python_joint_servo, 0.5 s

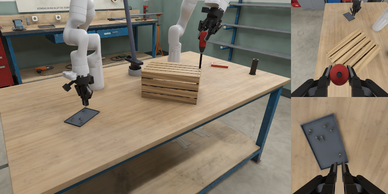R joints -23 27 14 132 -17 22 -27, 317 -498 59, 0 0 -100, -98 -21 0, 11. L joints -16 23 -32 85 -22 69 -95, 501 115 339, -1 -55 -83, -100 2 0, 37. Camera 1245 -787 534, -73 52 -44, 58 82 0
right.servo_j([-0.396, 0.480, 0.248, 2.299, -0.301, 0.392, -0.463])
right.gripper.move(0.011)
left.servo_j([-0.281, 0.403, -0.559, 1.484, -0.386, 1.200, -1.656])
left.gripper.move(0.037)

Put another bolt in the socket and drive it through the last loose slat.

right.servo_j([-0.405, 0.496, 0.237, 2.302, -0.311, 0.374, -0.455])
left.servo_j([-0.287, 0.408, -0.561, 1.502, -0.393, 1.182, -1.641])
left.gripper.move(0.027)
